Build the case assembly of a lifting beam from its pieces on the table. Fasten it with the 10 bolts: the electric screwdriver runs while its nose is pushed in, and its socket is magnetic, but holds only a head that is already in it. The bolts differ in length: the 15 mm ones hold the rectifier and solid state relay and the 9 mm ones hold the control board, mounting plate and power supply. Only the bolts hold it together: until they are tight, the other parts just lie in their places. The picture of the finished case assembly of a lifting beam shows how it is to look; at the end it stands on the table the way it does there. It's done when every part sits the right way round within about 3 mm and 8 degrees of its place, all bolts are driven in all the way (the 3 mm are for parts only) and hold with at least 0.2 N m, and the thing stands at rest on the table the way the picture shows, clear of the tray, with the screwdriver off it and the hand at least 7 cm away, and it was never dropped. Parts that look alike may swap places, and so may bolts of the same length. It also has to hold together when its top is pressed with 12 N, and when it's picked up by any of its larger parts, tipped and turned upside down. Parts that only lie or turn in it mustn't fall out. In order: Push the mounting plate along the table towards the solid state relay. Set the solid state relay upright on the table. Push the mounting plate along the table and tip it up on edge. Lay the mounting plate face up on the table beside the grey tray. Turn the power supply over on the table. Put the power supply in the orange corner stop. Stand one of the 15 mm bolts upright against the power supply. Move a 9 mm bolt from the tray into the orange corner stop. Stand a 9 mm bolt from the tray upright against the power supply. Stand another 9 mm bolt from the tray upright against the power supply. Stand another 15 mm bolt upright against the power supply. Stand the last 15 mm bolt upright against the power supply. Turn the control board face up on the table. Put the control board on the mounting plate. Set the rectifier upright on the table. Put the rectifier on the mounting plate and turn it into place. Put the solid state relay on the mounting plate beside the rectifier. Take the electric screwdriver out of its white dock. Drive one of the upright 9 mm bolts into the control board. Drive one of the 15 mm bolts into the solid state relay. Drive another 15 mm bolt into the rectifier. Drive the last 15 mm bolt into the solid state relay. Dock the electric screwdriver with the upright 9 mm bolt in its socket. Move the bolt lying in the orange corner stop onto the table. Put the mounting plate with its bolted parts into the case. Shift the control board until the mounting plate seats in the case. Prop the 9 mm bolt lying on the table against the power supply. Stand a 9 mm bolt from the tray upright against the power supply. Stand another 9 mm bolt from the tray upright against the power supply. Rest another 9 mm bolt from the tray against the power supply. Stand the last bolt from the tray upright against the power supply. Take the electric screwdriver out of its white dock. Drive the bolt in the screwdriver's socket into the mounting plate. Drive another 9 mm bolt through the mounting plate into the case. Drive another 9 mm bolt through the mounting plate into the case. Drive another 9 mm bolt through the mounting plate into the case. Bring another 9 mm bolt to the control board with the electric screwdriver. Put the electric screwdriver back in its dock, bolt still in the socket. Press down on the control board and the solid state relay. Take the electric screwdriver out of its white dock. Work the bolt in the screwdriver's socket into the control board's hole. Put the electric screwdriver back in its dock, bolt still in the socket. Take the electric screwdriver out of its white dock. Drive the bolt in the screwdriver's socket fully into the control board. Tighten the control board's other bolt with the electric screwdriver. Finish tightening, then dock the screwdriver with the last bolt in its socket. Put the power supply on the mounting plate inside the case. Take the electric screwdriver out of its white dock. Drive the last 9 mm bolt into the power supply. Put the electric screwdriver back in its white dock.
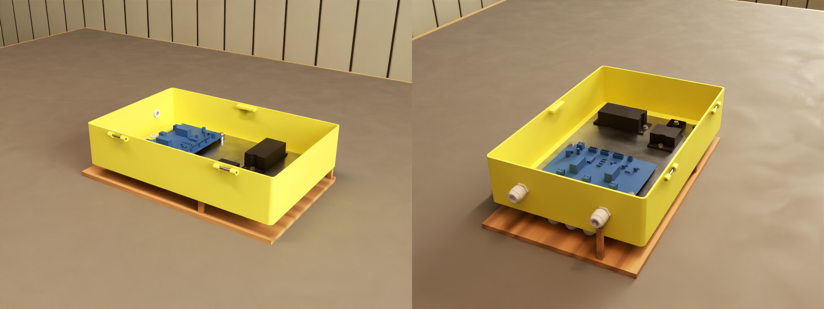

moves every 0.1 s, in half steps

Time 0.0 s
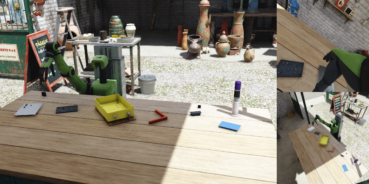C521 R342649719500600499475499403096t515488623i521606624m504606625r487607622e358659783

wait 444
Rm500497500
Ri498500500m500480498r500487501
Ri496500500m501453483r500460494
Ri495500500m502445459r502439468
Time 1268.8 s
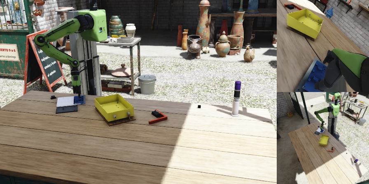C521 R385689741498600510519510402047t515504624i515589626m506543574r490540566e322594761

hold
R498498501
hold
R500500500
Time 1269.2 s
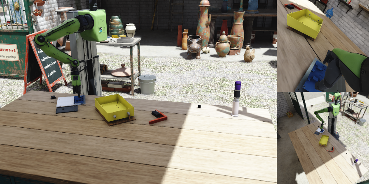C521 R385689741498599510519510402047t515504624i515589626m506543574r490540566e322593760

hold
hold
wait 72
Rt500498500i500502500
Rt500494501i500507500
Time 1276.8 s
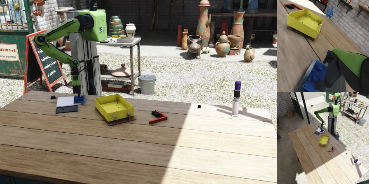C521 R385689741498599510519510402049t515503624i515590626m506543574r490540566e322593760

Rt500488500i500513499
Rt500486499i500513498
hold
Ri500504499
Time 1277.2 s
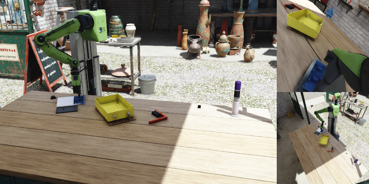C521 R385689741498599510519510402070t515489623i515605624m506543574r490540566e322593760

hold
hold
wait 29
R502496499
R498492496499500503500
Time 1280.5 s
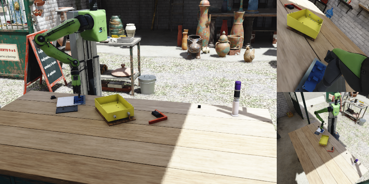C521 R385688741498599510519510402072t515488623i515606624m506543574r490540566e322593760

R493492486496498506500
R485494472492498511500
R474498455488496517500
R467498440484494523500t500511501i500494502
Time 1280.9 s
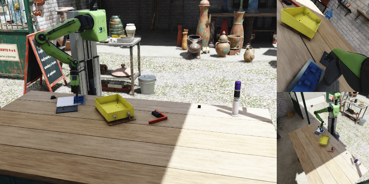C521 R381688734488599503520506402071t515489623i515606624m506543574r490540566e325589755

R460498426482494526500t500516501i500488502
R455496419481494529500t500514498i500488501
R452494417481492531500t500511493i500489497
R454492416483492530500t501512484i500490490
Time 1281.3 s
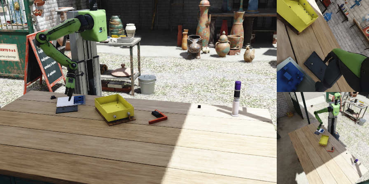C521 R371687717468594489525498403044t515508620i515589624m506543574r490540566e327589753

R454490416486492531500t501510485i501487482
R451486415486492531500t501511490i501489486
R449484416487494528500t501509496i501490492
R449482416489494527500t500502499i500499499
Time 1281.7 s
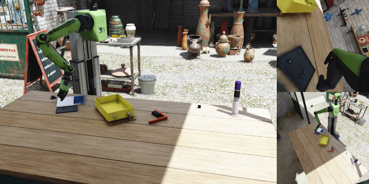C521 R360684699450584479531494405023t517521607i516574608m506543574r490540566e328590752

R448480418490494527500t500508497i501492497m500500498r500501498
R446478419490496527500t501515495i502485494m500500497r500500497
R446474419492498526500t502522492i504479490m500500497r500500497
R444472423491500524500t503518493i503484493m500500497r500500497
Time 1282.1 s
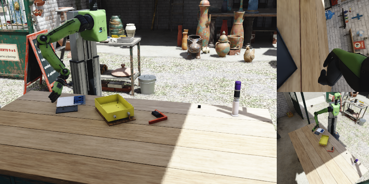C521 R348680682436572473534495406000t518538601i520557600m506543571r490540563e329593752

R442468424493500523500t500489504i498510506m500500502r500500503
R439466427492502521500t499483506i497514507m500500502
R440464433494506520500t498484505i497513506
R439464440493508519500t499494502m500500502
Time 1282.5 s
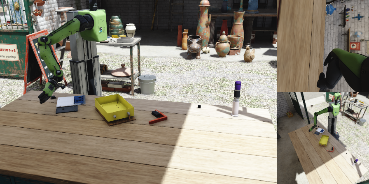C521 R335673667425561473532497405016t517525606i517569607m506543572r490540566e331595751

R444466451494510516500
R451468461494510512500
R459474473495510509500
R469480481497510508500
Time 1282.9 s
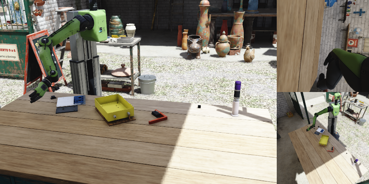C521 R325668660419554477525496403017t517524607i517570607m506543574r490540566e334598750

R485490492
hold
hold
hold
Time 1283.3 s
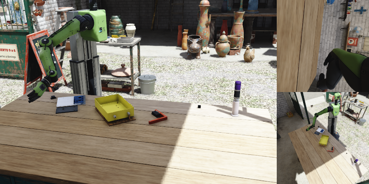C521 R324667659418553478523496403017t517524607i517570607m506543574r490540566e334599750

hold
R502498499 B500500503
R515498495500498500500 B500500515
R544494486501494497500 B500500532
R578490478505488496500 B500500549
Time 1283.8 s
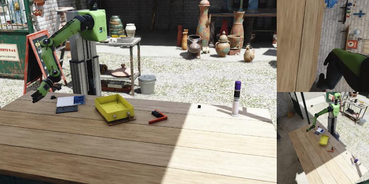C521 R335667655420554474529496404017t517524607i517570607m506543574r490540566e340600747

R594486478505486497500 B500500561
R591488486505486497500 B500500569
R568492494504488498500 B500500571
R538496500502492499500 B500500567
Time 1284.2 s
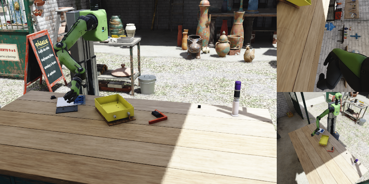C521 R392665646431557455554499416017t517524607i517570607m506543574r490540566e366605738

R503498501500498500500 B500500558
R469502499497504499500 B500500545
R438506496496510500500 B500500528
R412510493494514501500 B502500511
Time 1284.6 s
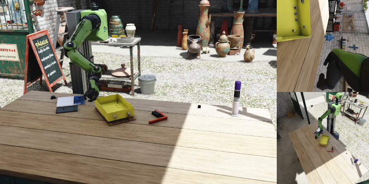C521 R416665647437556446564498423017t517524607i517570607m506543574r490540566e380603734

R404512490495516503500 B510500501
R419510492495512503500 B523500498
R454508495496508502500 B538500499
R486504498 B550500500
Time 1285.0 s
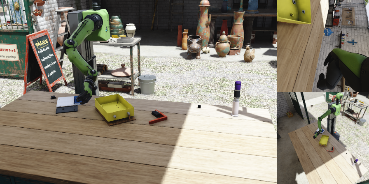C521 R407667643432554450557496418017t517524607i517570607m506543574r490540566e384599732

R502502499 B558500500
B562500500
B562500500
B558500500
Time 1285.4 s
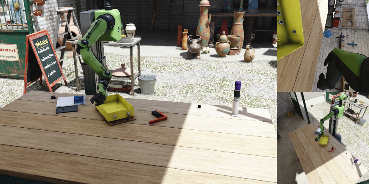C521 R431667636431553450557496418017t517524607i517570607m506543574r490540566e408599725

B550500500
B539500500
B525500500
B511500501
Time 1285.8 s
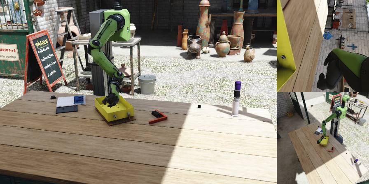C521 R448667632431553450557496418017t517524607i517570607m506543574r490540566e424599721

R501496502 B502500507
R517494503502496499500 B499500517
R544492504502492499500 B499500529
R567492506504490498500 B499500540
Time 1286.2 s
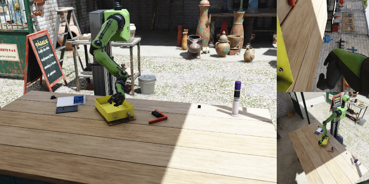C521 R460666632435554446562497422017t517524607i517570607m506543574r490540566e431600720

R575492509504490500500 B500500551
R569492514506490499500 B500500560
R560492516504490498500 B500500567
R552492517504490498500 B500500573
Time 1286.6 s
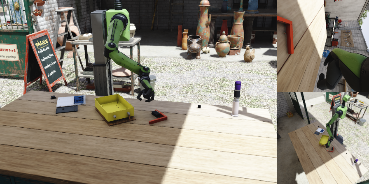C521 R508665642449556435578499438017t517524607i517570607m506543574r490540566e455604720

R545494516504490500500 B500500579
R538494515503492501500 B500500582
R527496514502494499500 B500500583
R514498511 B500500582
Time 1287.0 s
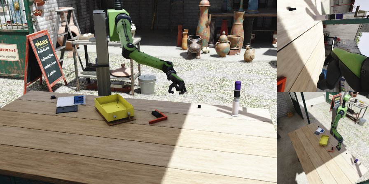C521 R560664666470558424593500463017t517524607i517570607m506543574r490540566e485607727

B500500580
R495500498 B500500577
R489500490498502501500 B500500572
R481500483497504499500 B500500564
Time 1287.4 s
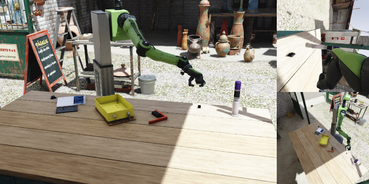C521 R595664695487558419599500484017t517524607i517570607m506543574r490540566e509607738

R474502473497508499500 B500500556
R468504464496508497500 B500500546
R465506459496510497500 B500500536
R460506453495510498500 B500500524
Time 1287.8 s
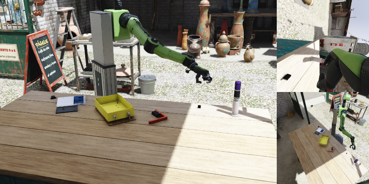C521 R608665709495556418600499492017t517524607i517570607m506543574r490540566e521604745

R457508447495510498500 B500500513
R456508444495510498500
R460508448496510497500
R470506465498508496500
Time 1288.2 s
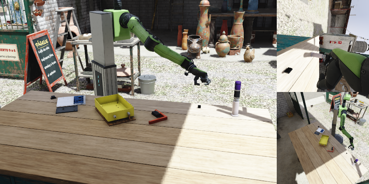C521 R603666702491553416599497488017t517524607i517570607m506543574r490540566e521600744

R484504481
R492502493498502501500
hold
hold
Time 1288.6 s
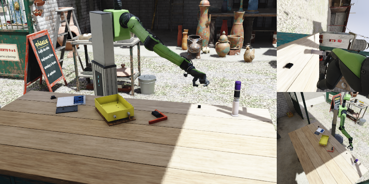C521 R601667699490553416599496486017t517524607i517570607m506543574r490540566e520599743

hold
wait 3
R500502500
R500510500
R500526500
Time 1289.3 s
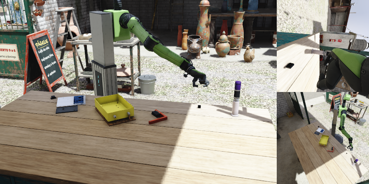C521 R601668699490553416599496486017t517524607i517570607m506543574r490540566e520600743

R500544500
R500556500e500556500
R501562502e500564500
R501562502e502564499
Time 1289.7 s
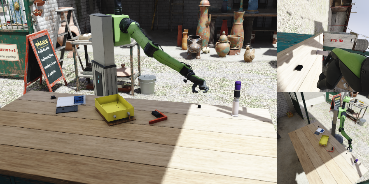C521 R601680699489554416599497485017t517524607i517570607m506543574r490540566e520610743

R500558500e501560497
R500550500e502552495
R503536501e504538494
R503520501
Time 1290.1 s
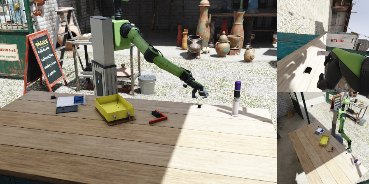C521 R601689699490553416599497486017t517524607i517570607m506543574r490540566e520620743

hold
R498498501
hold
hold
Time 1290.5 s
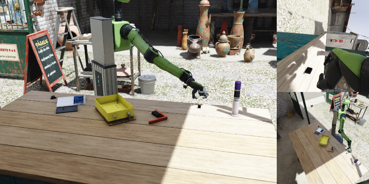C521 R601689699490553416599496486017t517524607i517570607m506543574r490540566e520621743

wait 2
R499508498503500501500
R496522495505502502500
R495528494506502504500
R496526497506500504500
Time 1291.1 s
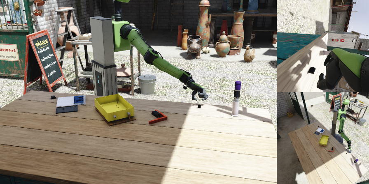C521 R600693699488555417599498485017t517524607i517570607m506543574r490540566e520625744

R499520498504500505500
R500516500504500503500
R500512500503500501500
hold
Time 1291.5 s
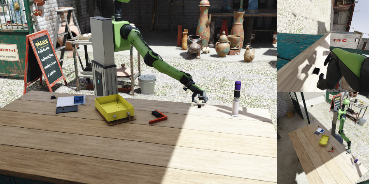C521 R600697698487557419599500485017t517524607i517570607m506543574r490540566e520628746

hold
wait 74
R499502498
R497504495
R496510491503502501500
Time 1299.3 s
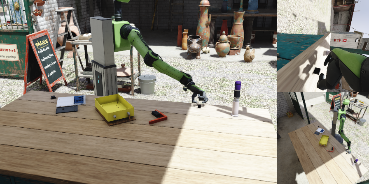C521 R600697698487557419599500485017t517524607i517570607m506543574r490540566e520628746

R497518488504502503500
R497522488505500502500
R498518490504500503500
R498514492504500503500
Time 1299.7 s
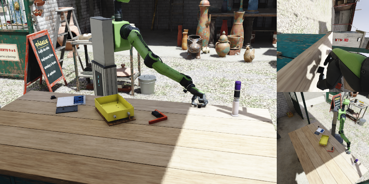C521 R599701696486559421599502484017t517524607i517570607m506543574r490540566e520632748

R497512495
R497508495
R498506496503500501500
R501504497
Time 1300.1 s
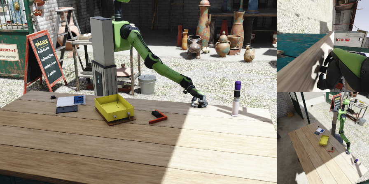C521 R599703694485560421599503484017t517524607i517570607m506543574r490540566e521634749

hold
hold
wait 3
Rt501505500i501495501
hold
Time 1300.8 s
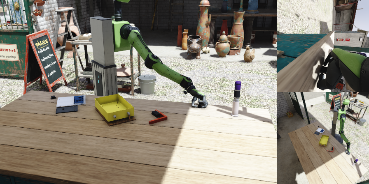C521 R599704694485560422599503484016t517525607i517569608m506543574r490540566e521634750

Ri501495500
Rt500502500i500494500
Ri500494500
Rt500502500i501495500
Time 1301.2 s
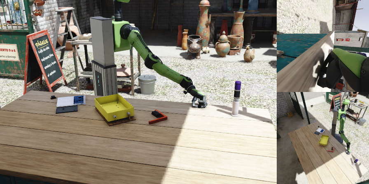C521 R599704694485560422599503484009t517529607i518562609m506543574r490540566e521634750

Rt500500499i500498498
Rt500504497i501496496m500500498r500500498
Rt500508496i501493495m500500497r500500497
Rt501508496i502492496m500500497
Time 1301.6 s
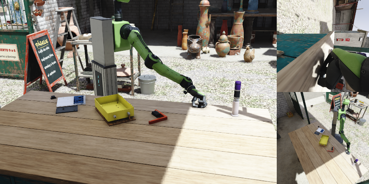C521 R599704694485560422599503484007t518530606i518561607m506543572r490540564e521634750

Rt501508497i502490496m500500497r500500497
Rm500500497r500500497
Rm500500497
Rm500500497r500501497
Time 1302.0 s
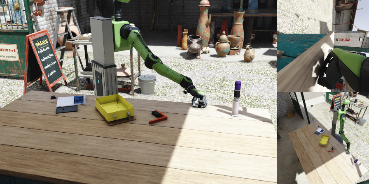C521 R599704694485560422599503484006t518531606i518561608m506543568r490540560e521634750

Rm500500497
Rm500500497r500501497
Rm500500497
Rm500501498r500501498
hold
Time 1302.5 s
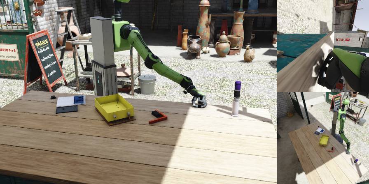C521 R599704694485560422599503484007t518531606i518561608m506544564r490542556e521634750

Rm500501499r500501499
Rm500501499r500501499
R500500500500500500500
R500496500
R498494501
R499488498497500499500
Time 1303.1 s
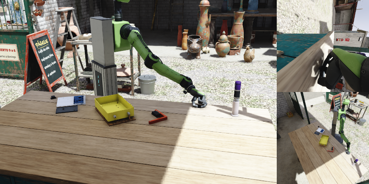C521 R599703694485560421599503484007t518531606i518561608m506545563r490543556e521633749

R500484500
R500484500497500499500
R501486502
R500492500499500498500
